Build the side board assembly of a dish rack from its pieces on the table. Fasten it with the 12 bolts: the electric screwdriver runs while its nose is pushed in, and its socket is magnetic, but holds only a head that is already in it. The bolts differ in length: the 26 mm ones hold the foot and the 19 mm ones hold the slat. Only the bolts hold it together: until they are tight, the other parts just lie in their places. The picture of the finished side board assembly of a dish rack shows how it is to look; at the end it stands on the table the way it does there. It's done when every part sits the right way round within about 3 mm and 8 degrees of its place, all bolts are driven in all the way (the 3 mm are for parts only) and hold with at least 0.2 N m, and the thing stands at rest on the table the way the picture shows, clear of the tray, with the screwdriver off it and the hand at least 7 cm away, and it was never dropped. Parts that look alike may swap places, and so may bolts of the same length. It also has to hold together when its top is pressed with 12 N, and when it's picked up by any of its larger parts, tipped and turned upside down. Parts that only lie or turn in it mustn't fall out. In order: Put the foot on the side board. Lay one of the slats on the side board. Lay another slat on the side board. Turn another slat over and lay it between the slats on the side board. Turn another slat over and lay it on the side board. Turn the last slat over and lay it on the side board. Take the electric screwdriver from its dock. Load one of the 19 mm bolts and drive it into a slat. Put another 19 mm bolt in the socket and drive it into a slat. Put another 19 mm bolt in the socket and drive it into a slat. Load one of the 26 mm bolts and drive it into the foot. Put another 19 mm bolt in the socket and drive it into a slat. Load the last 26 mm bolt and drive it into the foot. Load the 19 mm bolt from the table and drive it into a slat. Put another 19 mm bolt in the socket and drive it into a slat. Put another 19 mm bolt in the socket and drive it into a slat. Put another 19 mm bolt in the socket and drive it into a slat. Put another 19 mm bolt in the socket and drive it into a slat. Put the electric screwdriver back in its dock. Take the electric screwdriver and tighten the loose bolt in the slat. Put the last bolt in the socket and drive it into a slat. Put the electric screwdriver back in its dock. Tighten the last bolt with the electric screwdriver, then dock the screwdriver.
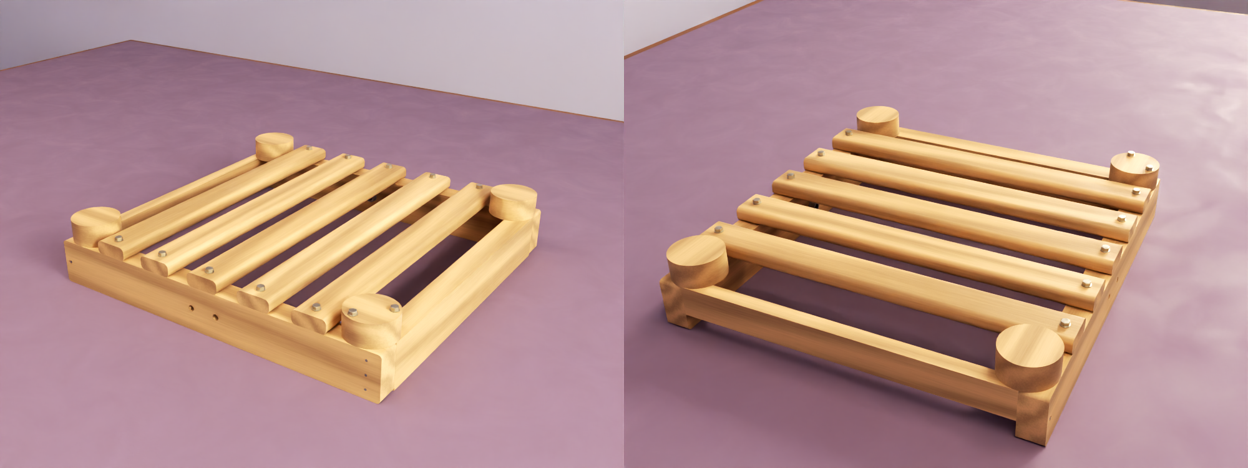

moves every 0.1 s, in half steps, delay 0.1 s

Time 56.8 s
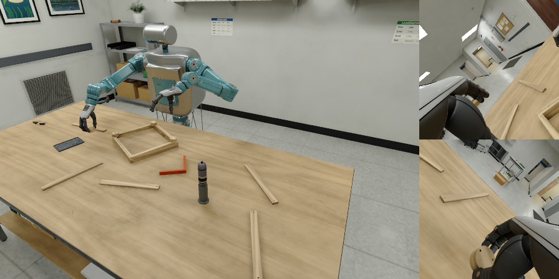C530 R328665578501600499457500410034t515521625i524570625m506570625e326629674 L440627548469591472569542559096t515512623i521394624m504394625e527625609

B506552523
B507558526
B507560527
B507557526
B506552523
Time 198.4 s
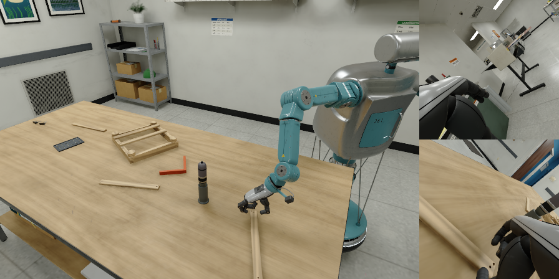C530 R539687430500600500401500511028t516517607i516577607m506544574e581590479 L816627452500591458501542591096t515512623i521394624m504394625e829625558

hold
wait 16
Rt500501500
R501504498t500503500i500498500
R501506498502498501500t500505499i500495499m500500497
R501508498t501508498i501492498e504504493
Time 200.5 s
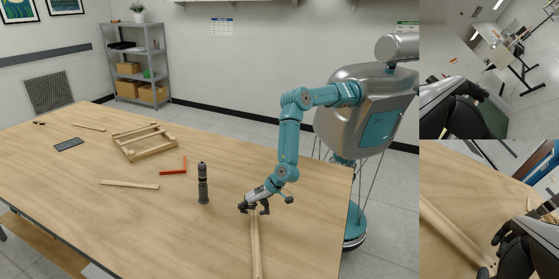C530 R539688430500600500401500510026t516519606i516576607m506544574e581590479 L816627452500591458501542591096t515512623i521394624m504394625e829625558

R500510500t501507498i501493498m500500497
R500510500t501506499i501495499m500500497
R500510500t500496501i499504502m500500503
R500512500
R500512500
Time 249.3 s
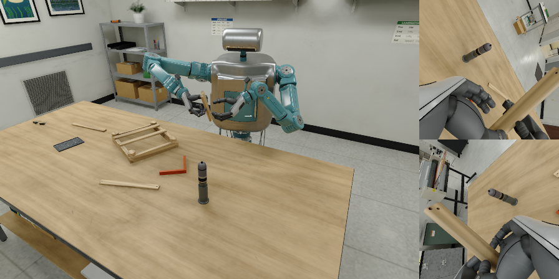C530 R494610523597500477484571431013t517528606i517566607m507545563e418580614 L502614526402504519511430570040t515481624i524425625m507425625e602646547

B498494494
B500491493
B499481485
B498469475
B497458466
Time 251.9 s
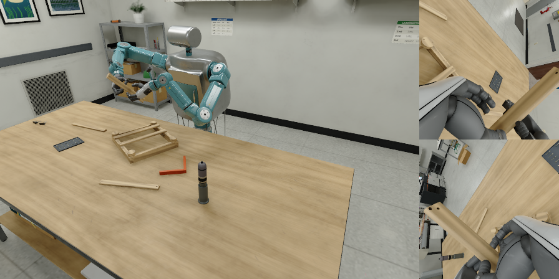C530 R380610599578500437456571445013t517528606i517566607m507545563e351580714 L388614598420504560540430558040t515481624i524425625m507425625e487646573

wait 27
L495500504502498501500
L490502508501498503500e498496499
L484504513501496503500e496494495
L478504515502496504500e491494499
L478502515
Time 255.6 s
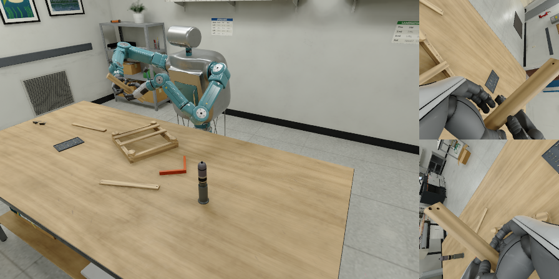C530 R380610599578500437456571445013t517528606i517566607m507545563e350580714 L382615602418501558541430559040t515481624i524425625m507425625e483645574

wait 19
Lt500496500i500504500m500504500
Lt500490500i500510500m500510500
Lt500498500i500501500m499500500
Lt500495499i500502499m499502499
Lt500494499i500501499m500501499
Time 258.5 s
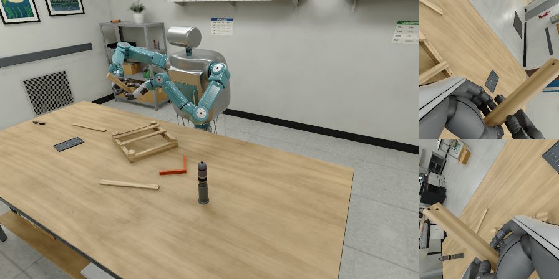C530 R380610599578500437456571445013t517528606i517567607m507545563e350580714 L382615603418501558541430559026t515473624i524432625m506432624e483645574

Li499503500m500503499
hold
Lt501494499
Lt501493499
Lm500502500
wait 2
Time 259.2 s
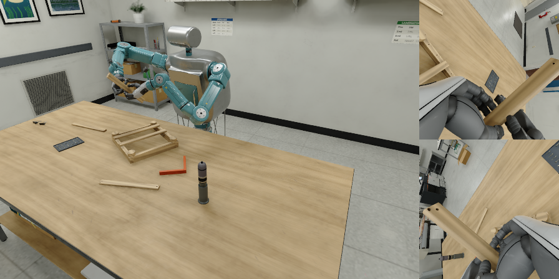C530 R380610599578500437456571445013t517528606i517567607m507545563e350580714 L382615602418501557541430559025t515473624i523433625m506433625e483645574

hold
hold
Lt500493498
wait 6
Li500502500
hold
hold
hold
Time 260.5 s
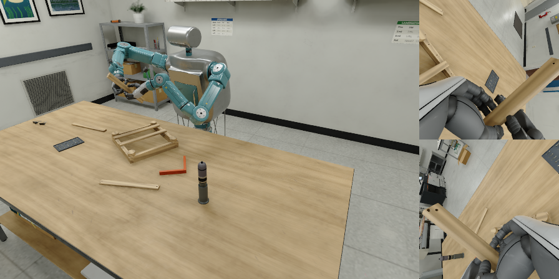C530 R380610599578500437455571445013t517528606i517567607m507545563e350580714 L382615602418501557541430559026t515473624i523433625m506433625e483645574

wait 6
Lt501494499
hold
hold
hold
hold
Rt501504499i501495498
Rt500501500i500499500
Rt500499500i500501500
Rt500498500i500501500 Lt501492499i500503499m500504499
Rt500498500i500502500
Rt500497501i500502500
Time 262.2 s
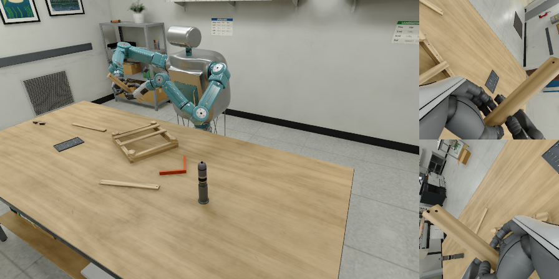C530 R380610599578500437456571445015t517527607i517568607m507545563e350580714 L382615602418501557541430559025t515473624i524433625m507433625e483645574

Rt499495500i499505500m500499503
Rm500499507
Rt500498499i500502500m500498507 Li500504499
Rm500500506
Rt500496500i500503500m500500505
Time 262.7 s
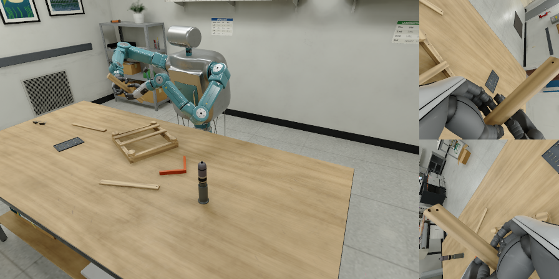C530 R380610599578500437456571445022t516521606i517573608m507543569e350580714 L382615602418501557540430559025t515473625i524433625m507433625e483645574

hold
hold
hold
R496500502
R491502506
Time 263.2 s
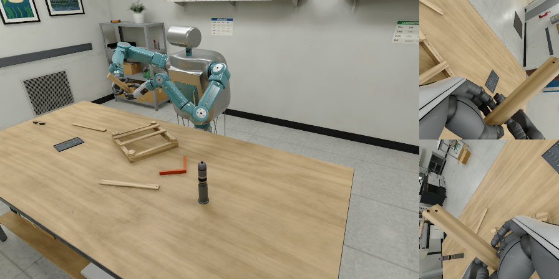C530 R380610599578500437456571445027t516517606i517576608m507543574e350580714 L382615602418501557541430559025t515473625i524433625m507433625e483645574

R481502514
R470500524
R460500531501500503500 L503500499
R454500534499500509500 L509500494
R452498533499502521500 L514500490497502501500
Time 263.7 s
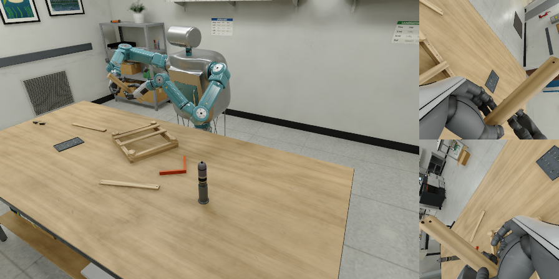C530 R372611604578501437454570445027t516517606i517576608m507543574e351584720 L382615602418501558541430559025t515473625i524433625m507433625e483645574

R455498528497502534500 L516504487491504499500
R457500522495502544500 L516508487482508498500
R457502518495500552500 L513514487471514497500
R460504514496500557500 L509518489463518498500
R461506515497498560500 L507522490459520497500
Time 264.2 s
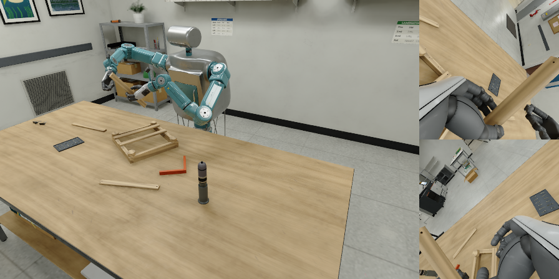C530 R360612611572527436432547443027t516517606i517576608m507543574e353584728 L386618599423512562545440567025t515473625i524433625m507433625e488644570

R461508515498496561500 L504524493457524496500
R461510513498494561500 L503524492458526494500e512468474
R463510509499490559500 L503524492460528495500
R466512511502488559500 L500524493460528495500
R466514511502488559500 L500522493461530494500
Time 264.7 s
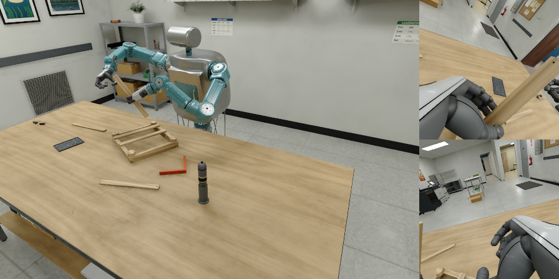C530 R350615614551561439421504438027t516517606i517576608m507543574e355583731 L388625597439540569559466573025t515473625i524433625m507433625e491637564

R466514511505486558500 L502524494463532495500
R466516511508484558500 L501526496463532495500
R469518511508484558500 L501524496464534496500
R468522512509482556500 L499524497464534496500
R468522512512480555500e499508502 L499526497466536497500
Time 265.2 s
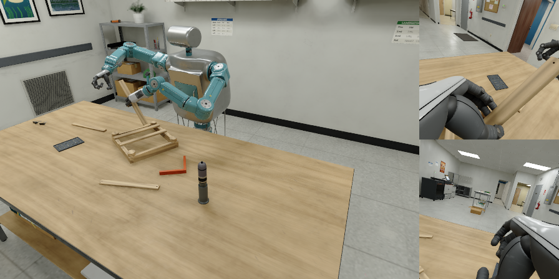C530 R340621618519583448439468427027t516517606i517576608m507543574e355583732 L389633596462566565578486560025t515473625i524433625m507433625e490630561

R471522512514482552500 L498526496468538498500
R475520510514484545500 L499528494468538498500
R481516507512486537500 L501528496469540499500
R488510504509490527500 L501528496472540499500
R493508503506494516500 L501526496472540499500
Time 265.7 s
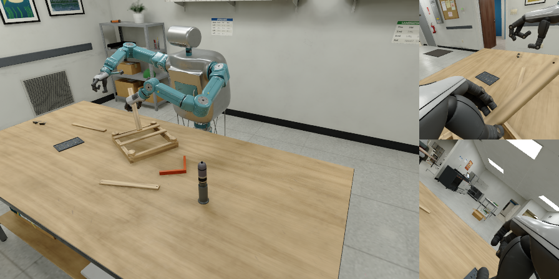C530 R332626621490590458467458416027t516517606i517576608m507543574e355583732 L389641594484584552595498532025t515473625i524433625m507433625e487626561

R496504502503498507500 L502528497473542501500
L501528498475544502500
L501530498476544504500
L503530499478544505500m499504498
L503530499480544506500
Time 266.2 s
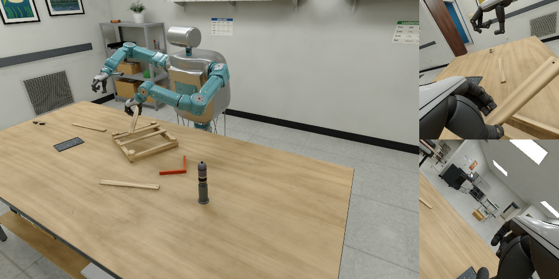C530 R331627621486591460471458414027t516517606i517576608m507543574e355583732 L390649593500594534600503493025t515473625i524433625m507433625e483624562

L504530498480546506500
L504532498481546507500t501492498
L504532498483546508500e486498507
L504530498485546509500
L504528498486546510500
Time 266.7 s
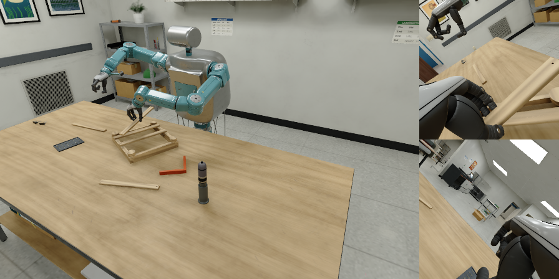C530 R331627621486591460471458414027t516517606i517576608m507543574e355583732 L391658592505599516588504452025t515473624i524433625m506433625e479625564

L506530499488546511500
L505532496490542512500
L502538497490536512500
L501542498492528509500
L501540498495520504500
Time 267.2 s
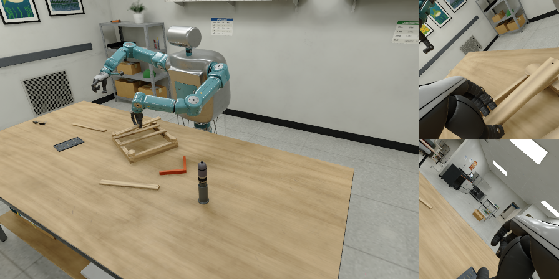C530 R331627621486591460471458414027t516517606i517576608m507543574e355583732 L392667591498600505563505423025t515473624i524433625m506433625e476627567

L501534498498510503500
L499524497499504502500m500503499
L499514497
L500506500
hold
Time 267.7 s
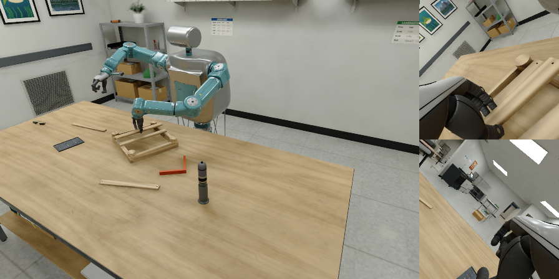C530 R331627621486591460471458414027t516517606i517576608m507543574e355583732 L392674590497600504557505418025t515473624i524433625m506433625e475630569

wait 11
Lt500493498
hold
hold
hold
hold
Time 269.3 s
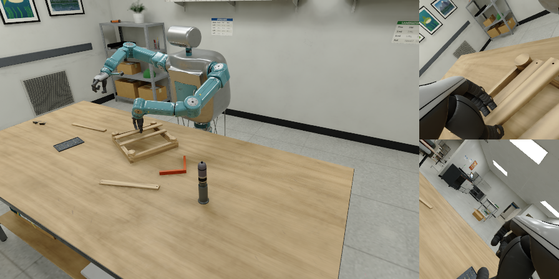C530 R331627621486591460471458414027t516517606i517576608m507543574e355583732 L392674590497600504557505418025t515473624i524433625m506433625e475631569

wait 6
L501504498
L502508497500502500500
L502514497
L500518500
L500518500
L500514500i499504499
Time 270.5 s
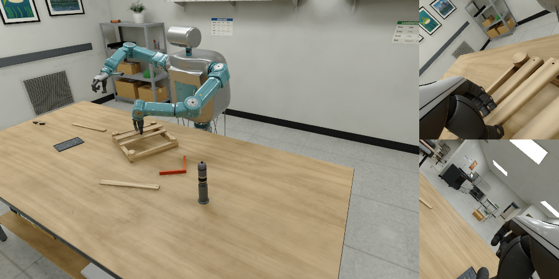C530 R331627621486591460471458414027t516517606i517576608m507543574e355583732 L393677590497600504557505418025t515473624i524433625m506433625e475632570

L500510500
L499506502
L499506502
L500506500
hold
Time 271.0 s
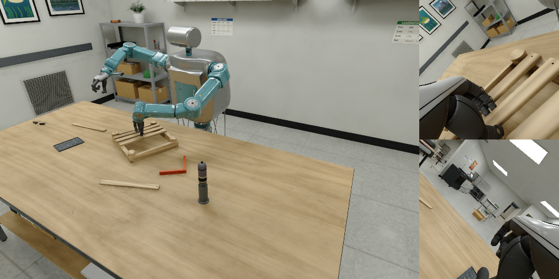C530 R331627621486591460471458414027t516517606i517576608m507543574e355583732 L392679590497600504557505418025t515473624i524433625m506433625e475633571

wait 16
Lm501503500
Lt500492499
hold
hold
hold
L501502503
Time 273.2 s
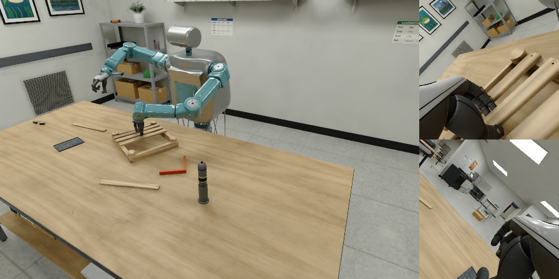C530 R331627621486591460471458414027t516517606i517576608m507543574e355583732 L392679590497600504557505418025t515473625i524433625m507433625e475633571

L499502504m499503499
hold
L499502504
Lt500492498
hold
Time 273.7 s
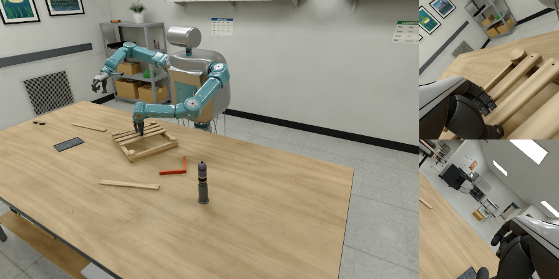C530 R331627621486591460471458414027t516517606i517576608m507543574e355583732 L392679591497600504557505418025t515473625i524433625m506433625e475633571

hold
hold
L501502498
hold
L501500498
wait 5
Li499503500
Lt501492498
hold
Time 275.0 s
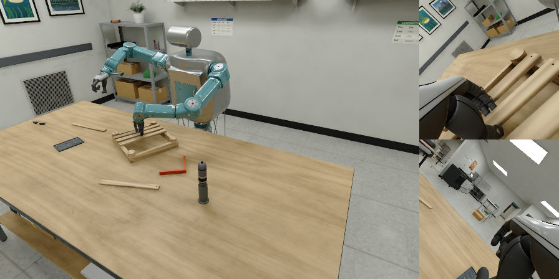C530 R331627621486591460471458414027t516517606i517576608m507543574e355583732 L393679590497600504557505418025t515473624i524433625m506433625e475633571

Li500504499
hold
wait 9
Lt500493498
hold
hold
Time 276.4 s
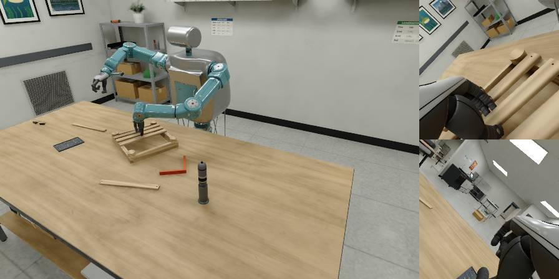C530 R331627621486591460471458414027t516517606i517576608m507543574e355583732 L393679590497600504557505418025t515473624i524433625m506433625e475633571

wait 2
L500502500
L501502498
hold
L501504498m500504498
L501502498t501493499
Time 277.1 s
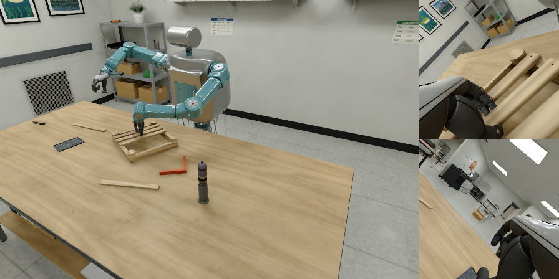C530 R331627621486591460471458414027t516517606i517576608m507543574e355583732 L393680590497600504557505418025t515473624i524433625m506433625e476633571

L502502497m500504499
L501502498
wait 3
L500502500
hold
Lt500493498
hold
hold
